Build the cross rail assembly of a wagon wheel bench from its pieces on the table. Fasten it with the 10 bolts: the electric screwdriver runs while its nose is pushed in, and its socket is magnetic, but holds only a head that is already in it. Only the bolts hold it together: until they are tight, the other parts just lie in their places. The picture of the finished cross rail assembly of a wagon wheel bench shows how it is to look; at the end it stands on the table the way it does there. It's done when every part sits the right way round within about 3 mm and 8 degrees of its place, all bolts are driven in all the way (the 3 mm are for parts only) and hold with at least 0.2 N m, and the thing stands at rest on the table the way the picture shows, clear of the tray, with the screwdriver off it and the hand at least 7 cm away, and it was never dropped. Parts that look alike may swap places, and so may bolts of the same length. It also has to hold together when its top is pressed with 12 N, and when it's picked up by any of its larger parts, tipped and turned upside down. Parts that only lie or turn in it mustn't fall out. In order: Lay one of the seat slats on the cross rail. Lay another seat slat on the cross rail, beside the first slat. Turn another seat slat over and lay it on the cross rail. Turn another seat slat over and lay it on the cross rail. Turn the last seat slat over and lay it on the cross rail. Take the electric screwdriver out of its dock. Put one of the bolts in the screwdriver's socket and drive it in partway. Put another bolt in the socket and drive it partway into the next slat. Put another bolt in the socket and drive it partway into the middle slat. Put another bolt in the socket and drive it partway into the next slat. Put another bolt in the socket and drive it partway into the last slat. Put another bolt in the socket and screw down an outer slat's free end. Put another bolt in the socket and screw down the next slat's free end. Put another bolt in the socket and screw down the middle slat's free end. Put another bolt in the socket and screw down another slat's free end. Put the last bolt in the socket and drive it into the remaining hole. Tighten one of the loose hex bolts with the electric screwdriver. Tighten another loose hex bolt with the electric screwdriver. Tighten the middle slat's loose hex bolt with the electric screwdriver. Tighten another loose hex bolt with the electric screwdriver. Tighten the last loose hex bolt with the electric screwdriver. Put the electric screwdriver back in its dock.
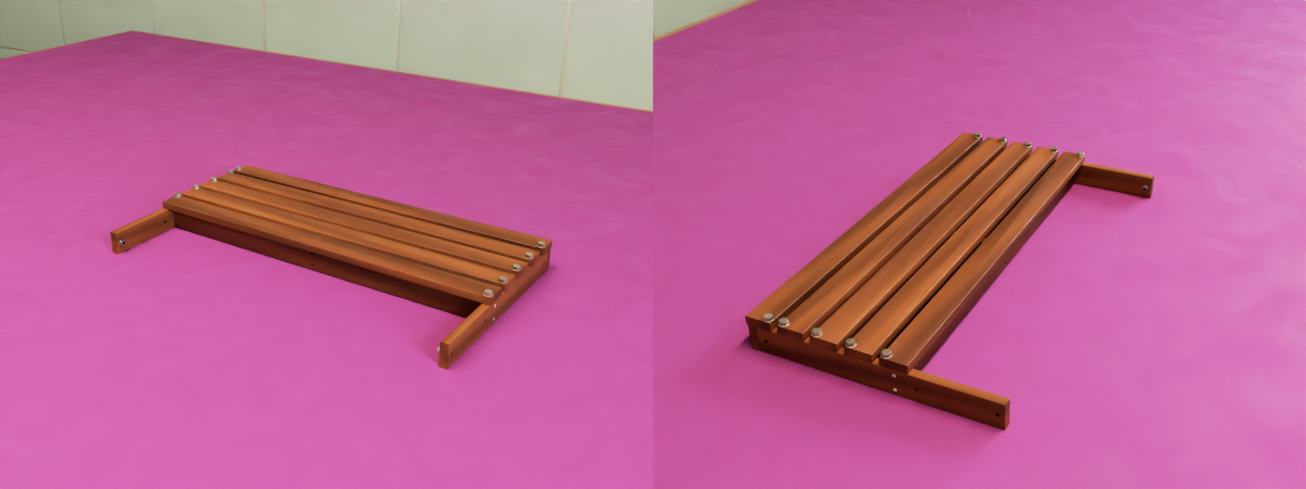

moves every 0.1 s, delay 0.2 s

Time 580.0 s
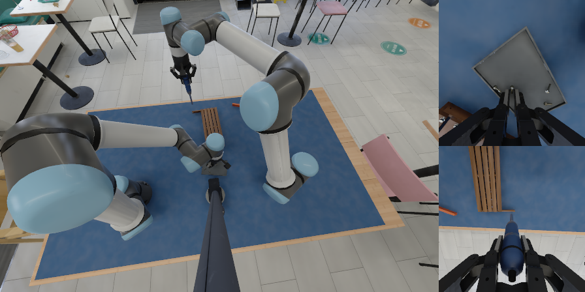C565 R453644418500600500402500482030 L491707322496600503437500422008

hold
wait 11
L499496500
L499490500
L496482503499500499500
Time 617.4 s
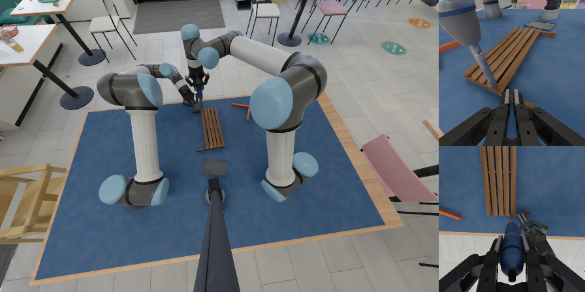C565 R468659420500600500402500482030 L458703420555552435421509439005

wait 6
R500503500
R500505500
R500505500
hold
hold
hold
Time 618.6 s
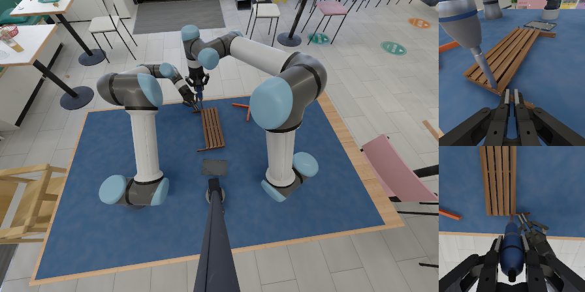C565 R468659420500600500402500482030 L458703420555552435421509439005

hold
hold
hold
hold
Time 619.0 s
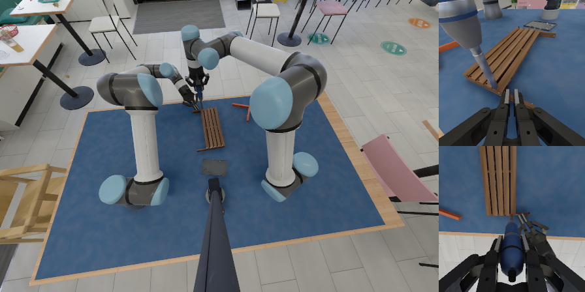C565 R468659420500600500402500482030 L458703420555552435421509439005

hold
hold
R500503500
hold
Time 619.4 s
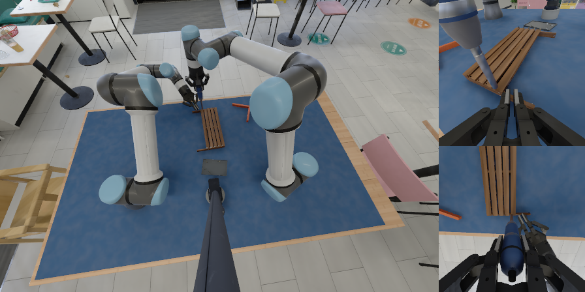C565 R468659420500600500402500482030 L458703420555552435421509439005

hold
hold
hold
hold
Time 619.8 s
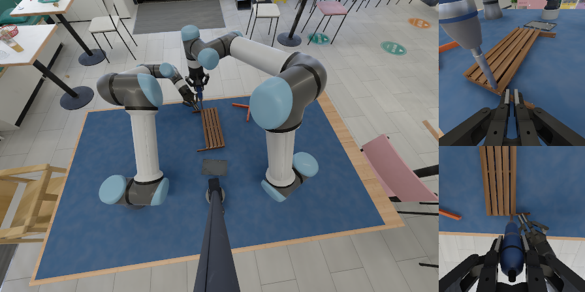C565 R468659420500600500402500482030 L458703420555552435421509439005

hold
hold
hold
hold
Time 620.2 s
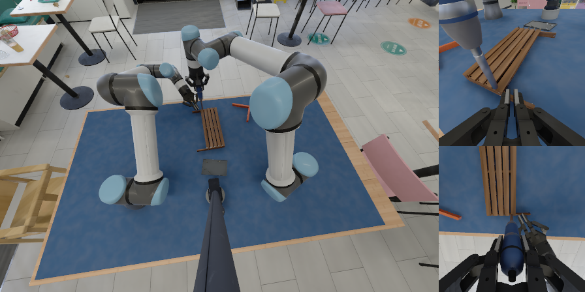C565 R468659420500600500402500482030 L458703420555552435421509439005

hold
R500503500
R500504500
R500505500
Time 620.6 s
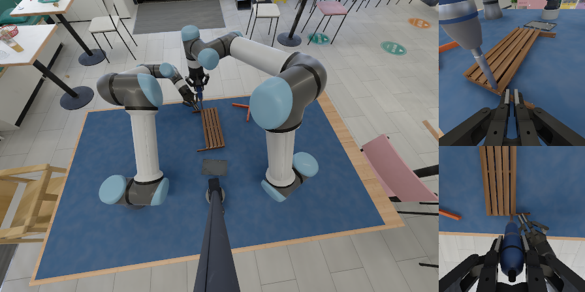C565 R468660420500600500402500482030 L458703420555552435421509439005

hold
hold
hold
hold
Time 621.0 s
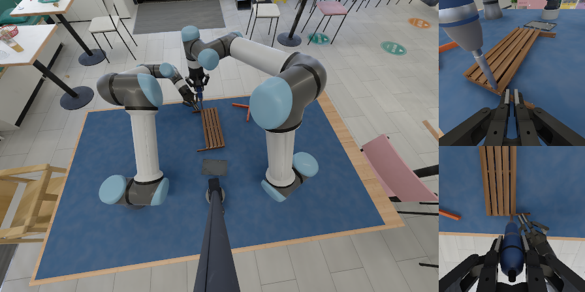C565 R468660420500600500402500482030 L458703420555552435421509439005

hold
R500504500
hold
hold
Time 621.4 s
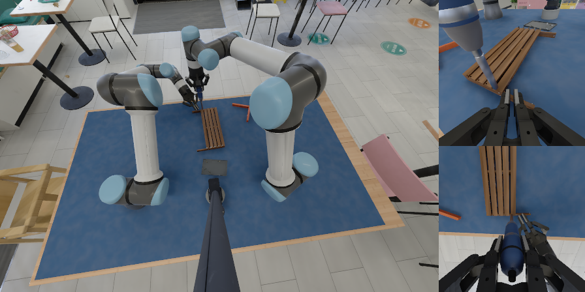C565 R468660420500600500402500482030 L458703420555552435421509439005

hold
hold
hold
R500504500
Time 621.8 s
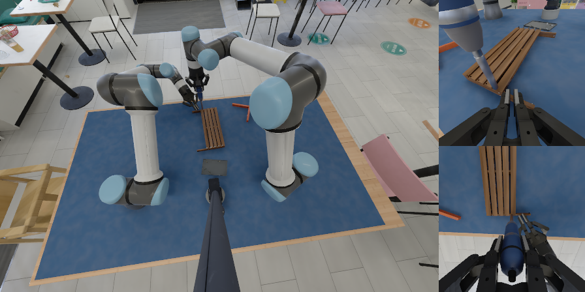C565 R468660420500600500402500482030 L458703420555552435421509439005

hold
hold
hold
hold
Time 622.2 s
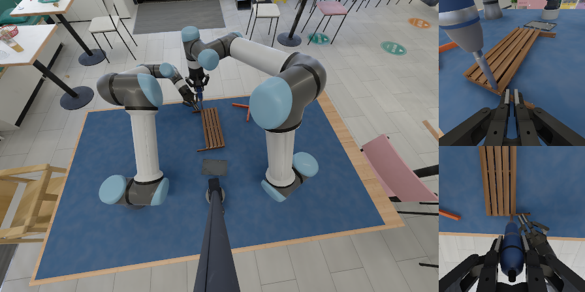C565 R468660420500600500402500482030 L458703420555552435421509439005

hold
hold
hold
R500504500
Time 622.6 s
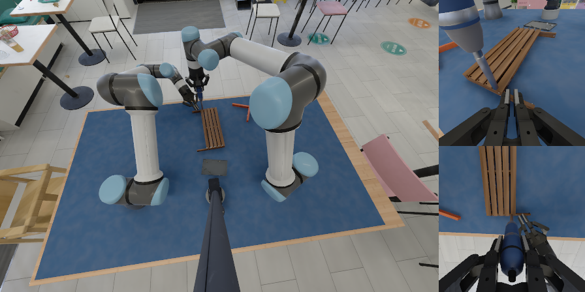C565 R468660420500600500402500482030 L458703420555552435421509439005

hold
hold
hold
hold
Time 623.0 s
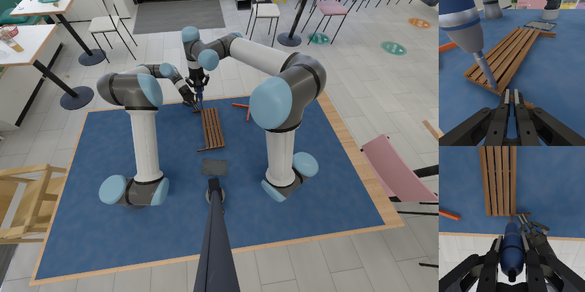C565 R468661420500600500402500482030 L458703420555552435421509439005

hold
hold
hold
hold
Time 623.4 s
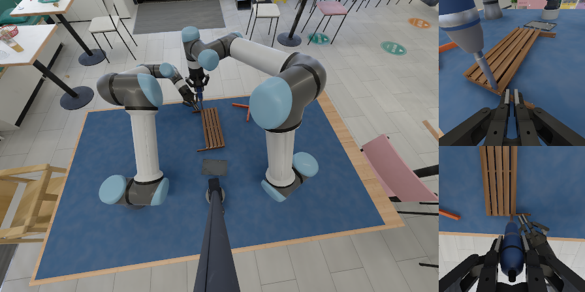C565 R468661420500600500402500482030 L458703420555552435421509439005

hold
hold
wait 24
R500499500
R500493500
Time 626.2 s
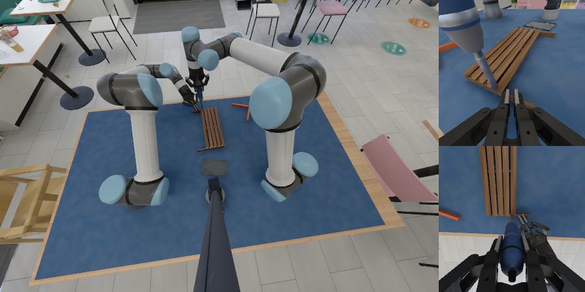C565 R468661420500600500402500482030 L458703420555552435421509439005

R498487499
R496478499
R487475498
R476477496
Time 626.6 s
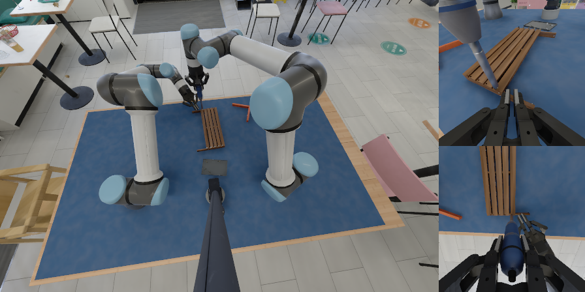C565 R467655419500600500402500482030 L458703420555552435421509439005

R471480495 L498502502
R473483496 L494498506501500500504
R480487497 L485492509502500501500
R487492498 L476486508502500502500
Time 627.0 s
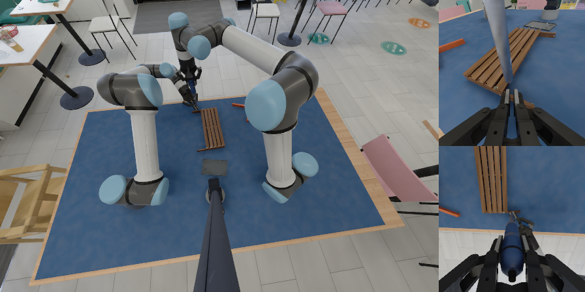C565 R457646418500600500402500482030 L457702421555553435421509440009

R494495500 L466487501504500503500
R498499499 L457493493505500505500
L452497487506499507500
R500499500 L450499482507499507500
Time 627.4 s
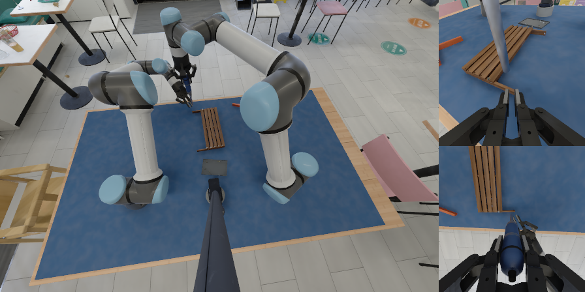C565 R453645417500600500402500482030 L443698422553558438421508440009

L453499477508500508500
L456500472509500509500
L465500463509500509500
L476499455509500510500
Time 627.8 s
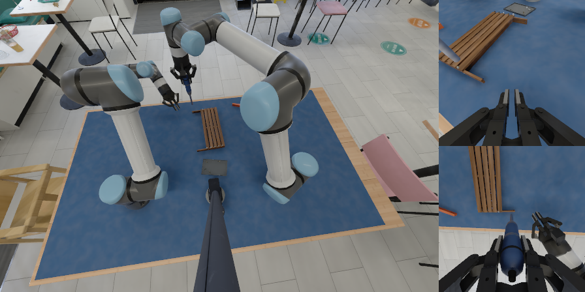C565 R453645417500600500402500482030 L422698412547571447421506439009

L489499450509500510500
L499499447509499509500
L509500446509499509500
L516500449508500508500
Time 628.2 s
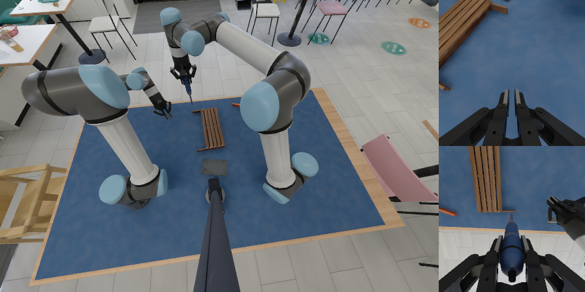C565 R453645417500600500402500482030 L416698391538582457421504439009

L522500451508500508500
L526499454508499508500
L531499457508499507500
L535499459507500507500
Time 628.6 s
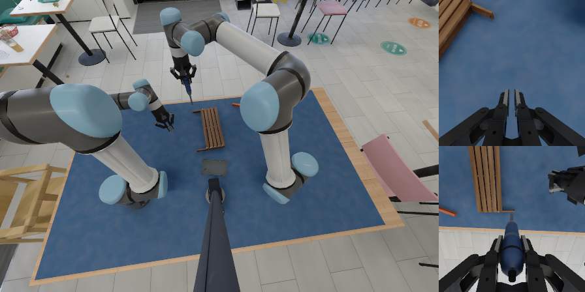C565 R453645417500600500402500482030 L425698369528591468421502438009

L537499462507500507500
L539499465508499507500
L540500468508499506500
L543500468507499506500
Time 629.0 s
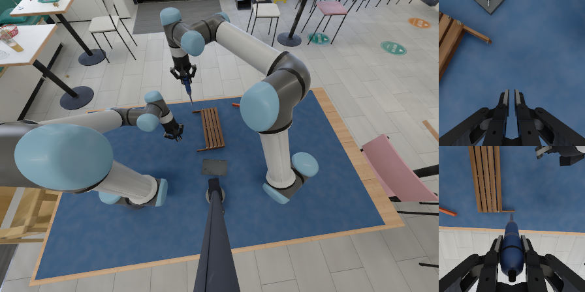C565 R453645417500600500402500482030 L440697353517596479422501438009

L543500469507499506500
L543500470507499506500
L542500471507499505500
L541501472507499505500
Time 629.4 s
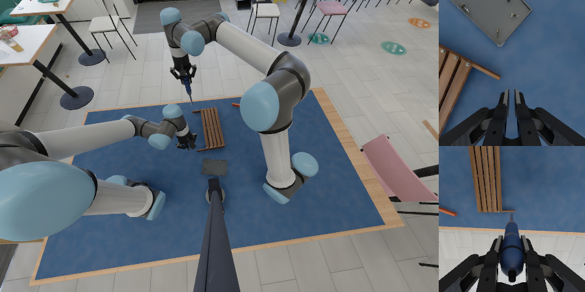C565 R453645417500600500402500482030 L459697339507599491422500437009

L534505476505499504500
L526511482504500502500
L515513490502500501500
L506512496
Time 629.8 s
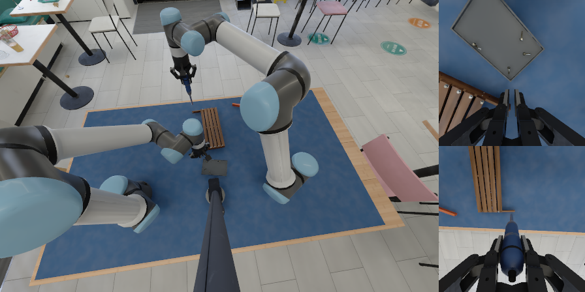C565 R453644417500600500402500482030 L474700328500600500423500436009

L502508500
L500503501
hold
L500500500
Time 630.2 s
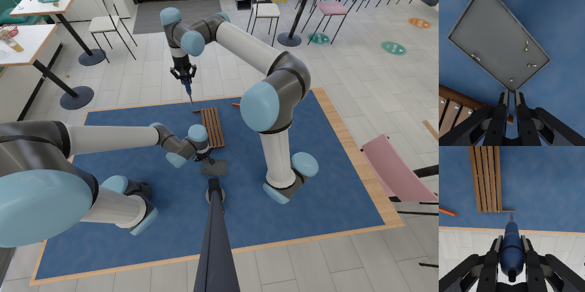C565 R453644417500600500402500482030 L476703327500600500423500436009

hold
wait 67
L500500500500500500505
L501501498500501500500
L503502496500503500496
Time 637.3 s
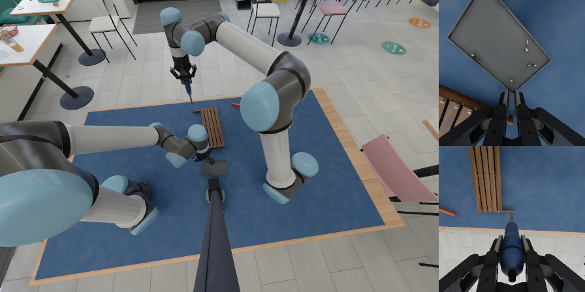C565 R453645417500600500402500482030 L476703327500600500423500436015

L506504493500505500500
L508505490500507500500
L508504491500506500500
L505503493500504500500
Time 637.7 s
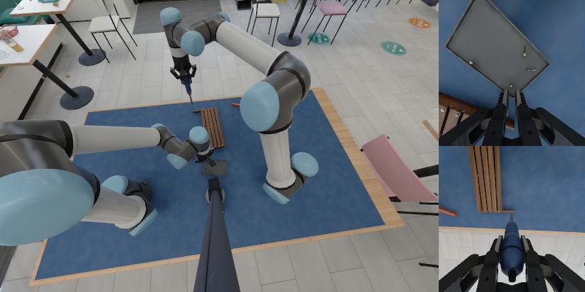C565 R453645417500600500402500482030 L478705324500600500419500442011

L503502496
L501500499500501499500
hold
L500500500
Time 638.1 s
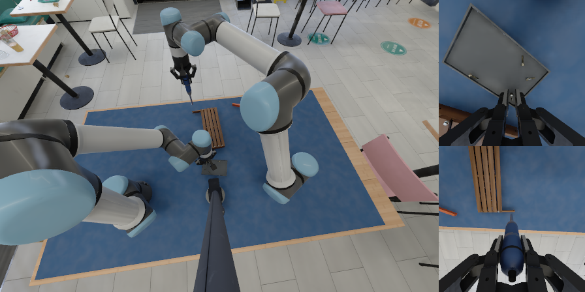C565 R453645417500600500402500482030 L480706322500600500417500445011

hold
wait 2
L500501500
L500503500
L500504500
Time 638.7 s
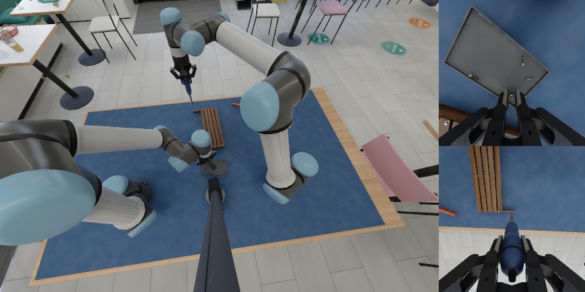C565 R453644417500600500402500482030 L480706322501600500417500445011

L500504500
L500504500
L500504500
L500500500
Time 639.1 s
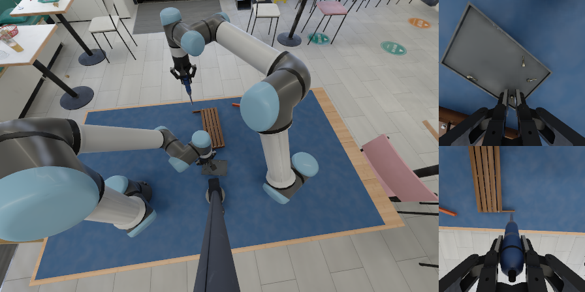C565 R453645417500600500402500482030 L480707322501600500417500445011

hold
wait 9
L500500500500500500497
hold
hold
